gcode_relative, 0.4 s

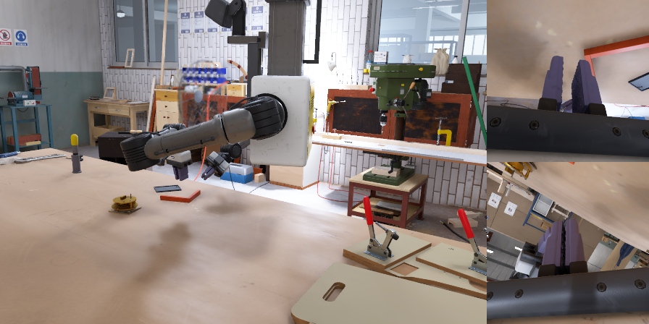R 350 -236 107, 45 74 -50, -79 7 -60, 2. L 402 -91 139, -8 -15 -99, 86 -51 1, 14. Base. Camera -160 1422 557, 20 -95 -22, -98 -21 1

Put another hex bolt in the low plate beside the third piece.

T1 G91 G1 X5.4 Y34.7 Z-0.7 A11.7 B8.9 C-5.6 S3.4
